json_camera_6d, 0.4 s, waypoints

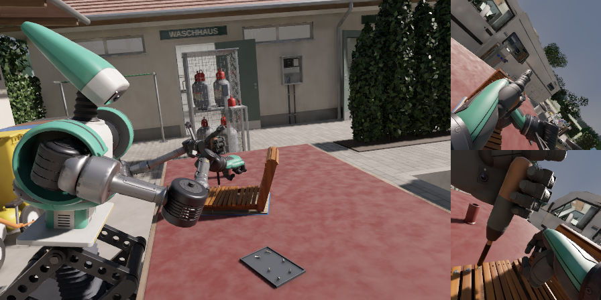R 43 105 1243, 29 72 63, 63 -64 44, 0, tips 18 36 106, 18 59 108, 7 44 74, -10 40 66, -21 39 60. L -38 -22 1194, 12 14 -98, -97 23 -8, 0, tips 67 -95 79, 22 -47 80, 5 -44 79, -11 -37 75, -29 -44 76. Base. Camera 481, -9 -97 -22
{"right": {"position": [0.043, 0.105, 1.243], "rotation": [-0.718, -0.270, 0.642, 0.631, -0.641, 0.437], "gripper": 0.000, "thumb": [0.018, 0.036, 0.106], "index": [0.018, 0.059, 0.108], "middle": [0.007, 0.044, 0.074], "ring": [-0.010, 0.040, 0.066], "little": [-0.021, 0.039, 0.060]}, "left": {"position": [-0.038, -0.022, 1.194], "rotation": [-0.216, -0.963, -0.163, -0.969, 0.232, -0.084], "gripper": 0.000, "thumb": [0.067, -0.095, 0.079], "index": [0.022, -0.047, 0.080], "middle": [0.005, -0.044, 0.079], "ring": [-0.011, -0.037, 0.075], "little": [-0.029, -0.044, 0.076]}, "base": [0.000, 0.000, 0.000]}

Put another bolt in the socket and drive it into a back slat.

{"right": {"position": [0.043, 0.105, 1.243], "rotation": [-0.718, -0.270, 0.642, 0.631, -0.640, 0.437], "gripper": 0.000, "thumb": [0.018, 0.036, 0.106], "index": [0.018, 0.058, 0.108], "middle": [0.007, 0.044, 0.074], "ring": [-0.010, 0.040, 0.066], "little": [-0.021, 0.039, 0.060]}, "left": {"position": [-0.038, -0.020, 1.194], "rotation": [-0.213, -0.964, -0.161, -0.970, 0.228, -0.084], "gripper": 0.000, "thumb": [0.065, -0.096, 0.079], "index": [0.022, -0.046, 0.077], "middle": [0.006, -0.044, 0.076], "ring": [-0.011, -0.038, 0.072], "little": [-0.029, -0.044, 0.075]}, "base": [0.000, 0.000, 0.000]}
